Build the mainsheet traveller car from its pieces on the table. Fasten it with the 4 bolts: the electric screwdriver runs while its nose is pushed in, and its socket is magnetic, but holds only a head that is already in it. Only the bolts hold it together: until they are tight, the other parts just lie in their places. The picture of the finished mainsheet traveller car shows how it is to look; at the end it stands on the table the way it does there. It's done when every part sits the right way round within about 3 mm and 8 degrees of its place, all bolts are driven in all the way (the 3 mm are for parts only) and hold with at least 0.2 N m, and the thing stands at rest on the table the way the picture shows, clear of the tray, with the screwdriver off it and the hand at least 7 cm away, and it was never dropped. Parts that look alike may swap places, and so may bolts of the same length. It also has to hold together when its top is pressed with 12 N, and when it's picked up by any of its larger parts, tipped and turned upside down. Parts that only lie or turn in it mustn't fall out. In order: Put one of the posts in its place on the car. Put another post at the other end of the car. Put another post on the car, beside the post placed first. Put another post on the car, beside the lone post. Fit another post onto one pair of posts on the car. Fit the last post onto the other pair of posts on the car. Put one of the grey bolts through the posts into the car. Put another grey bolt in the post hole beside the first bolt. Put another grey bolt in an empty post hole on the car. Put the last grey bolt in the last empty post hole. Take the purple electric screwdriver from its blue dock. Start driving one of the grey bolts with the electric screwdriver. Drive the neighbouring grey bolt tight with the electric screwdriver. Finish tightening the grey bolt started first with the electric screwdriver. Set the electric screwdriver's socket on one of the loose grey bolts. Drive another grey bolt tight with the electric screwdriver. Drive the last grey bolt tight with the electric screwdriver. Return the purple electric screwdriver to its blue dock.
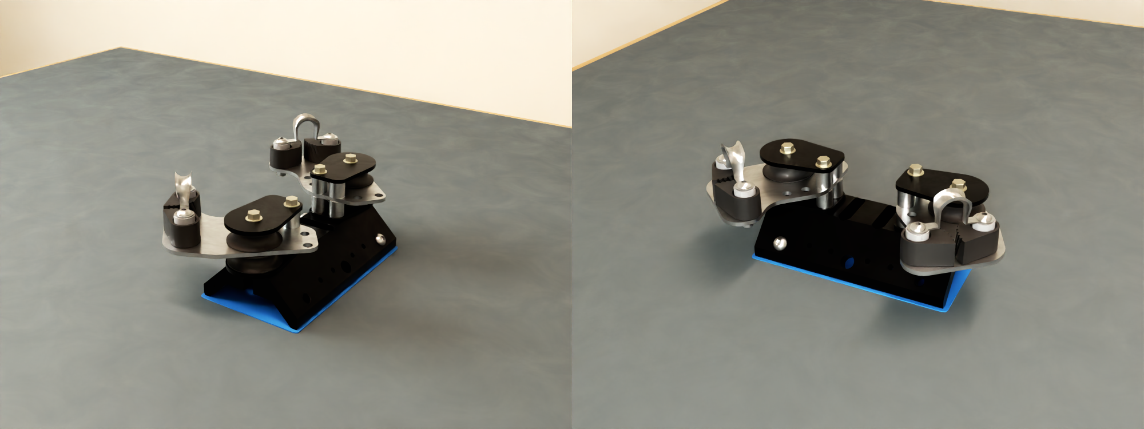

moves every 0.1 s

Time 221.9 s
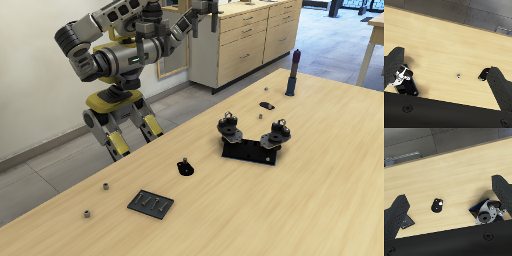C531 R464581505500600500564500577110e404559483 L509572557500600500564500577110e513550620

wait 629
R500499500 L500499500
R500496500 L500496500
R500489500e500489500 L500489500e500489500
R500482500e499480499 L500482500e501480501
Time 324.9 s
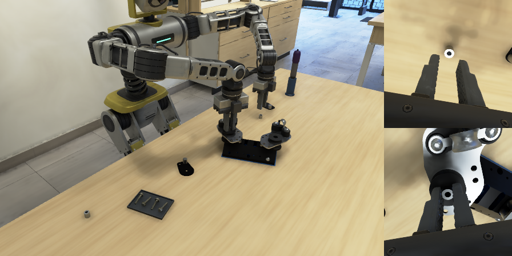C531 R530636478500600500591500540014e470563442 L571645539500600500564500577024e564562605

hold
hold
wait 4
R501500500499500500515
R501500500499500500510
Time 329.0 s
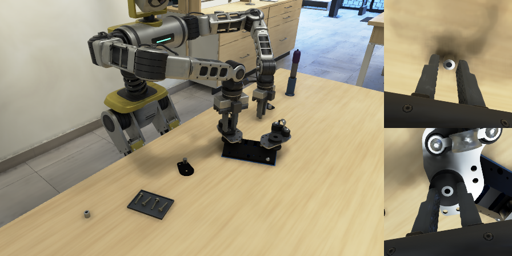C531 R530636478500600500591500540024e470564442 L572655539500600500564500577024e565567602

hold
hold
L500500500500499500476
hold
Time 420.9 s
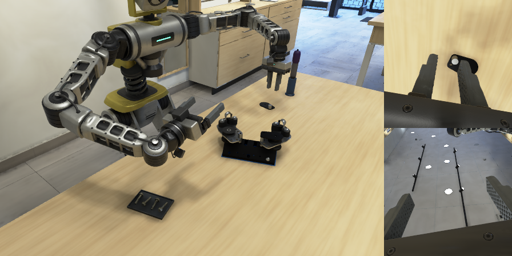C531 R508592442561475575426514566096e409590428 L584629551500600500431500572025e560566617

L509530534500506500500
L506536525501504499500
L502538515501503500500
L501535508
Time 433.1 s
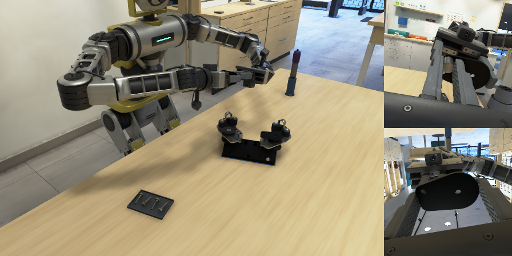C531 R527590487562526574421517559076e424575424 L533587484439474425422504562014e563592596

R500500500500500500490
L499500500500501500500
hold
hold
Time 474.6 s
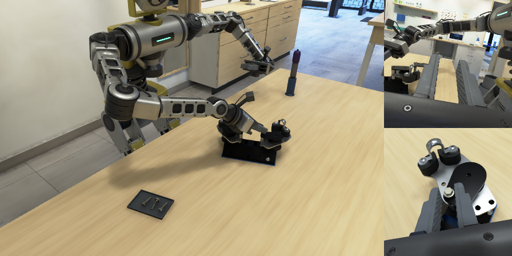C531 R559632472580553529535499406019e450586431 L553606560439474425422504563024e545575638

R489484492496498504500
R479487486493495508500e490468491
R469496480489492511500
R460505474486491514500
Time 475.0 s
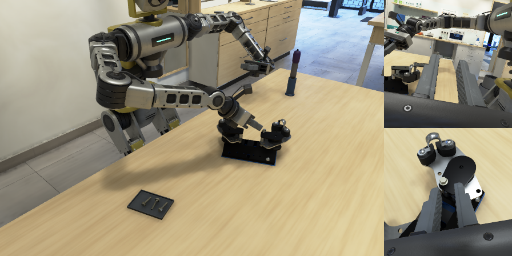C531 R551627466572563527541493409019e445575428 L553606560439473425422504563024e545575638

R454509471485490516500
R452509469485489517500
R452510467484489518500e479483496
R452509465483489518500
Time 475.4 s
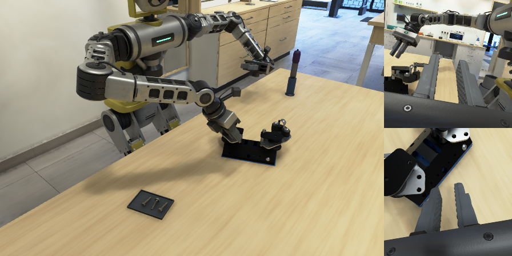C531 R531630453551584520557485419019e435568425 L553606560439474425422504563024e545575638

R452508465483489518500
R452508466484489518500
R451508466484489518500
R449508465483489518500e483489500
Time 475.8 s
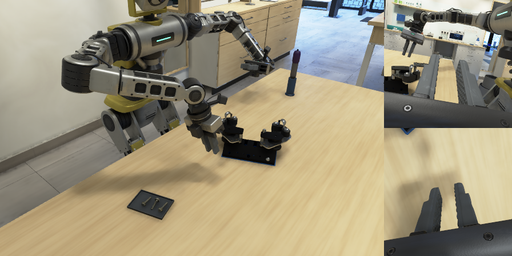C531 R511634439526596505573483434019e427564424 L553606560439474425422504563024e545575638

R448507464483489517500
R449506463483489517500
R451506463483489518500
R453506463483490518500e487496501
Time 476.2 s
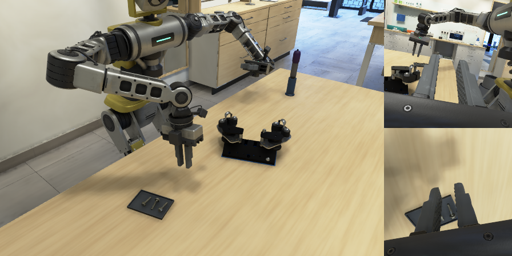C531 R489636423503598483586489451019e419561425 L553606560439474425422504563024e545575638

R456505465484490517500
R461509469486491514500
R472520478490494510500e492513499
R483527486494496507500
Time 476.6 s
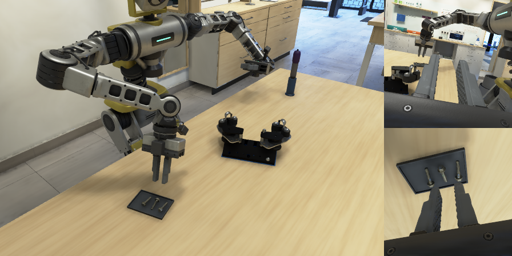C531 R473641411487592464593498463019e414563425 L553606560439474425422504563024e545575637

R493524492
R498516497
hold
hold
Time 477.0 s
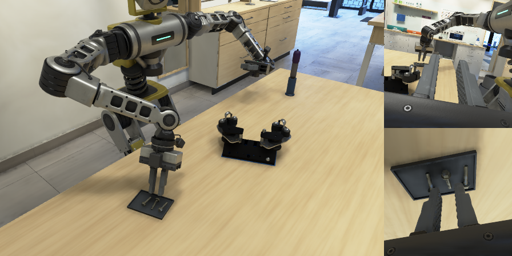C531 R471648409485591461594500465019e415566424 L553606560439474425422504563024e545575637

hold
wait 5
R500501500
R500504499
R499509498499501500500
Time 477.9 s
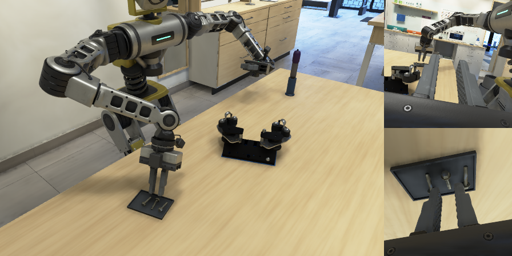C531 R471649409485591461594500465019e415566424 L553606560439474425422504563024e545575637

R499512498
R499512498
R500509499
R500507500
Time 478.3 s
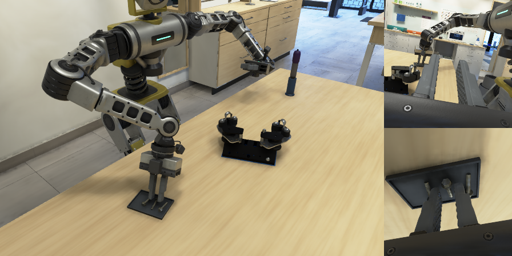C531 R471654408485591461593500464019e417568424 L553606560439474425422504563024e545575637

R500505500
R500505500
hold
R500502500
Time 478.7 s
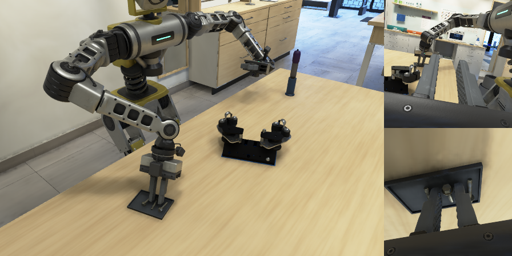C531 R471656408485591461593500464019e417569424 L553606560439474425422504563024e545575637

hold
hold
hold
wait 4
R500499500500501500482
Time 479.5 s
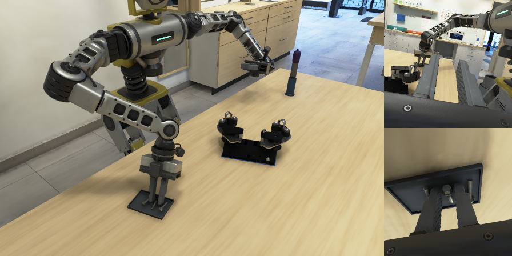C531 R471656408485591461593500464015e417569424 L553606560439474425422504563024e545575637

hold
R501500500500500500500
hold
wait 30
R500495500
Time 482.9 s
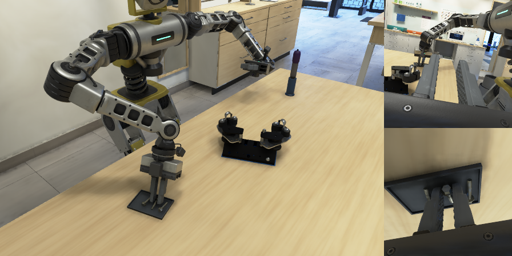C531 R471656408485591461593500463014e418569424 L553606560439474425422504563024e545575637

R500488500
R503476502501500499500
R508465505503501498500
R520464513507502494500
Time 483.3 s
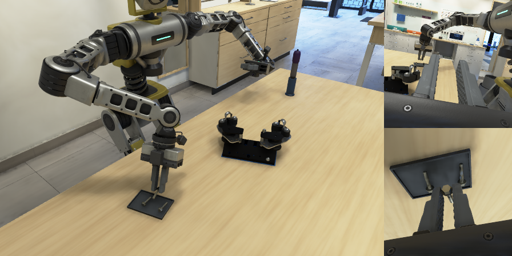C531 R474644410487592464593498463014e415566424 L553606560439474425422504563024e545575637

R533470523512503490500
R542480530515504488500e513492499
R547488533516504486500
R548493534517504484500
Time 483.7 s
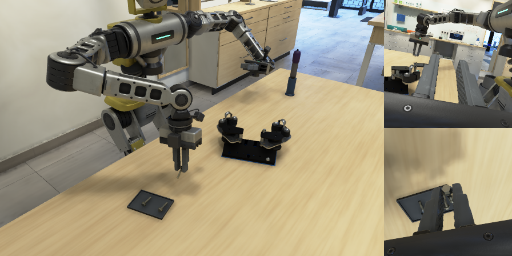C531 R492636423504599485589490456014e420562424 L553606560439474425422504563024e545574637

R548495534517505484500
R549493533517505484500
R550493533517504484500e519505501
R550493533517504484500
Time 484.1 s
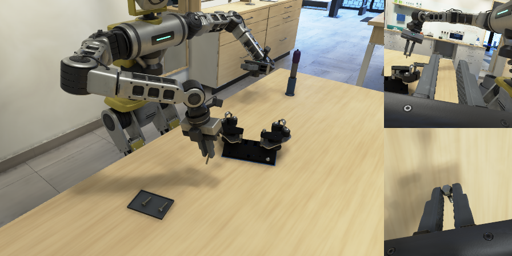C531 R513633437526596509583483447014e427565424 L553606560439474425422504563024e545575637

R550491533517505485500
R549489533518505485500
R549488531517504484500
R549488530517504484500
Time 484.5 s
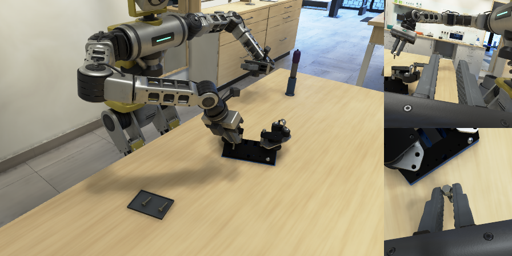C531 R534628451547583530575480437014e436570425 L553606560439474425422504563024e545575638

R549489531517505484500
R548490531516505484500
R545489529516505485500e522520509
R539491525514504487500
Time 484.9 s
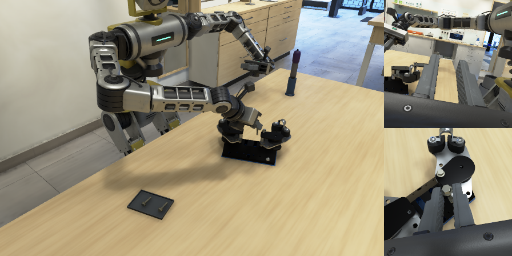C531 R554623464565562544566482427014e446579429 L553606560439474425422504563024e545575638

R531495520511503489500
R519504513507502493500
R508510505
R502509501
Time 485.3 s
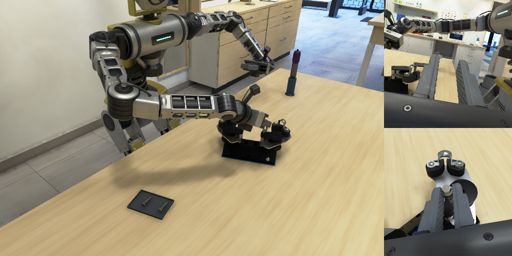C531 R560625468571552547563483424014e451586432 L553606560439474425422504563024e545575637

hold
R500501500
hold
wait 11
R502500500
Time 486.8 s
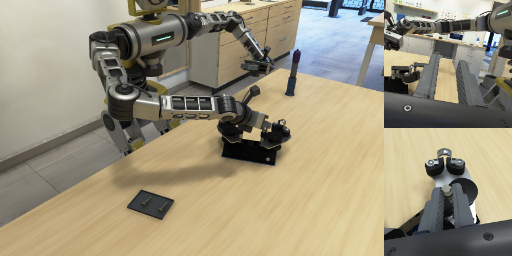C531 R560626468571553547563483424014e451587432 L553606560439474425422504563024e545575637

R505500500
R509500500
R512501498
R514501498
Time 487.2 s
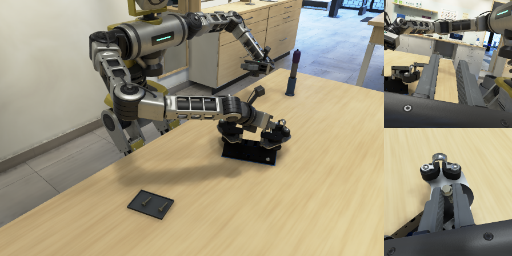C531 R565626468571553547563483424014e454587434 L553606560439474425422504563024e545575637

R514502498
R510502500
R505503500
R502504499
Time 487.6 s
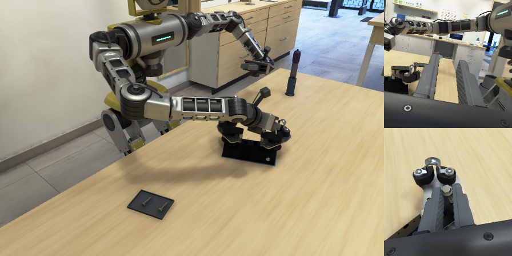C531 R568627468571553547563483424014e458589436 L553606560439474425422504563024e545575637

R501504500
R500503501
R500502500
R500503500
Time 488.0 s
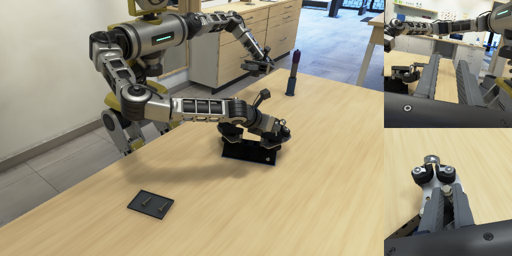C531 R568628468571553547563483424014e458589437 L553606560439474425422504563024e545575637

hold
R500502501
hold
R499502501
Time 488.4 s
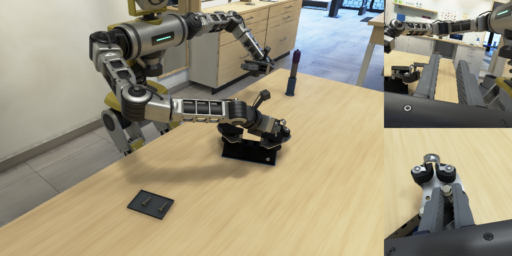C531 R569629468571553547563483424014e458590437 L553606560439474425422504563024e545575637

hold
R500501500502500501500
R501500499504500503500
R501500498506500505500
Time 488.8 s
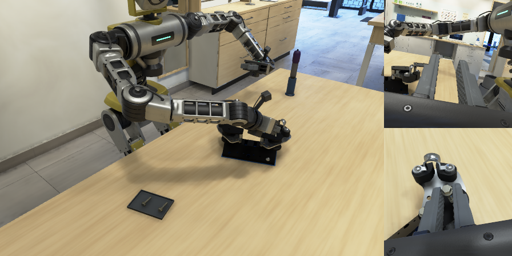C531 R569630468569553549563488424014e459590437 L553606560439474425422504563024e545575637

R501500497507500506500
R501501497507500506500
R502501498506500505500
R501501499505500504500
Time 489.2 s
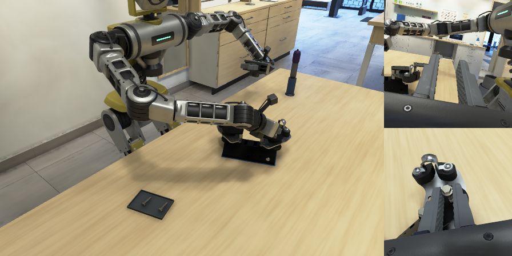C531 R569630467565553554564500423014e462591439 L553606560439474425422504563024e545575637

hold
R500501500
hold
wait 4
R500502500
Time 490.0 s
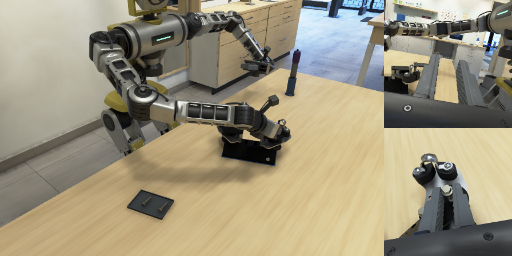C531 R569630467564553555564502423014e462591440 L553606560439474425422504563024e545575637

R501503500
R501505500
R500505500
R500505501
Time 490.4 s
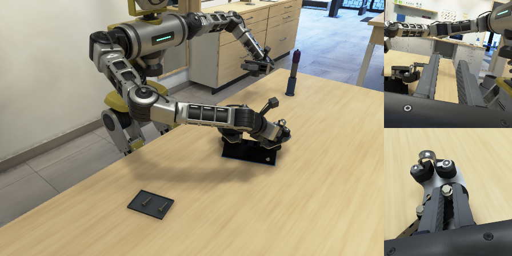C531 R569632467564553555564502423014e463592440 L553606560439474425422504563024e545575637

R500505501
hold
hold
hold
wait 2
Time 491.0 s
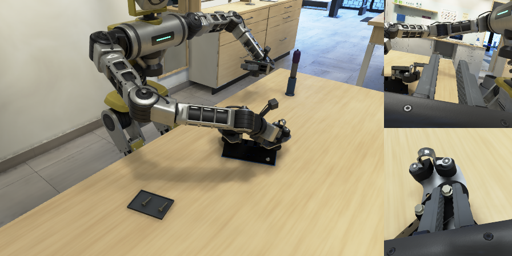C531 R569633467564553555564502423014e463593441 L553606560439474425422504563024e545575637

R500500500500500500514
R500500500500500500505
hold
hold
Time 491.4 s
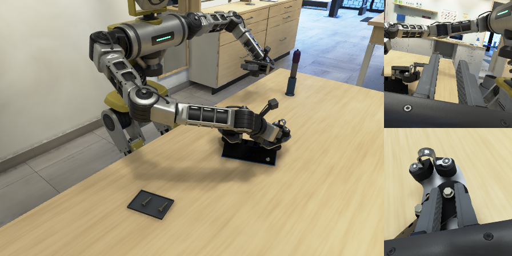C531 R569633467564553555564502423019e463593441 L553606560439474425422504563024e545575637

hold
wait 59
R500496500
R500490499
R496485497501503501500
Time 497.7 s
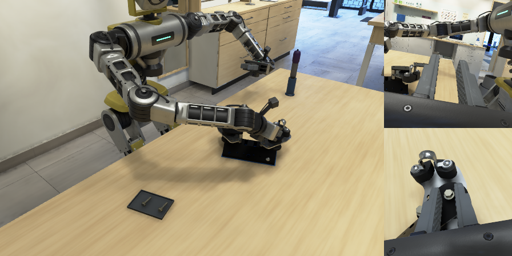C531 R569631467564553555564502423019e463592440 L553606560439474425422504563024e545575637

R491483494503506504500
R483488488506510507500
R475497484508514510500
R468503480510519513500
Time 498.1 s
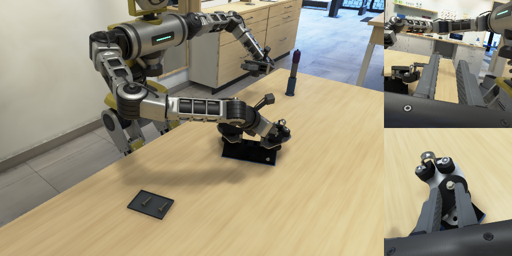C531 R562627462567556550551514415019e454587434 L553606560439474425422504563024e545575637

R463504477512522515500e465477481
R460504476513523516500
R460504476514523517500
R460504477514523517500
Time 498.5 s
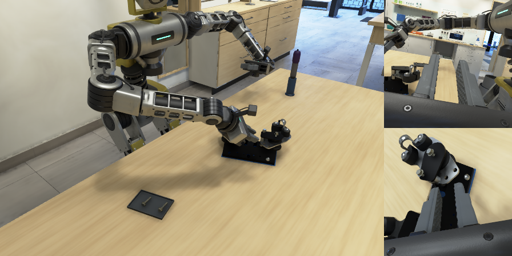C531 R546628452568563538515538409019e439577426 L553606560439474425422504563024e545574637

R461504477514523517500
R461505477513523517500
R461506477513523517500
R460506477513523517500
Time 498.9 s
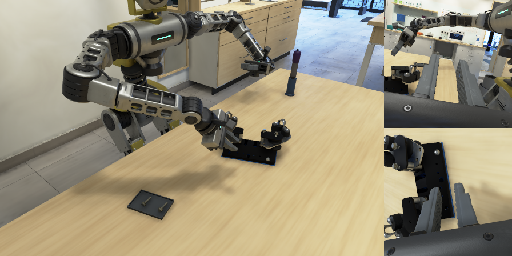C531 R529630442562573529474554420019e426569424 L553606560439473425422504563024e545574637

R459506478513523517500
R458505478513523517500e474488501
R458505477513523517500 Le500501500
R458506476513523516500e477494503
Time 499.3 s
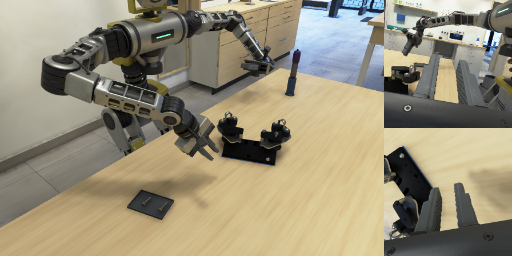C531 R511632432552582524437556447019e414565424 L553606560439474425422504563024e545574637

R458507477514523517500
R459504477513523516500
R458507478513523517500
R459506478513523517500
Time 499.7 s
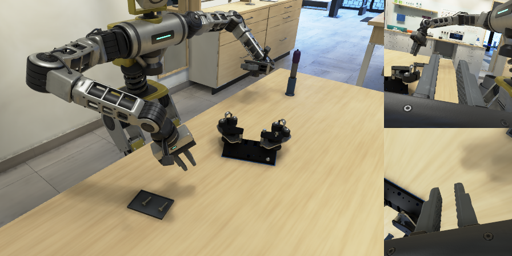C531 R493635423540588525412544484019e405564426 L553606560439474425422504563024e545574637

R460504480513523517500
R459504479513523517500
R459504479513522516500
R463506480511521515500
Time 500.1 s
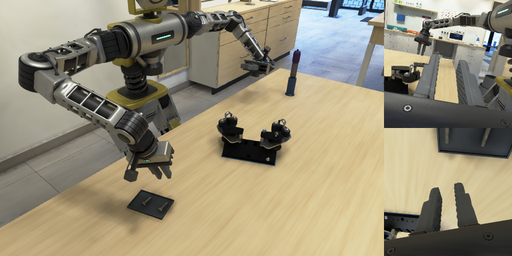C531 R476637414527591532405521522019e400564427 L553606560439474425422504563024e545574637

R467508482510519514500
R475515487508514511500
R483524492506509507500
R491524496503505504500
